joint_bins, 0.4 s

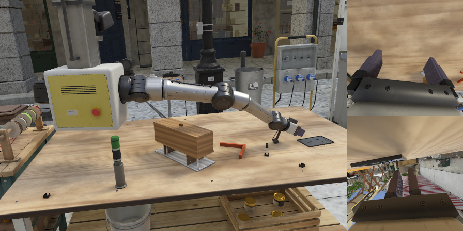R joints 50 82 -109 35 1 -7 -37, 264 -1001 49, 34 -81 -48, 92 38 1, 16. L joints 82 6 -70 99 84 -110 90, 443 -63 244, 0 0 -100, 0 -100 0, 94. Torso joints 256. Base. Camera -1218 -575 629, 94 15 -30, 14 -99 -6

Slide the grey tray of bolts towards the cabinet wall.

122 125 132 124 124 130 133 43 128 128 128 128 128 128 128 255 128 128 128 128
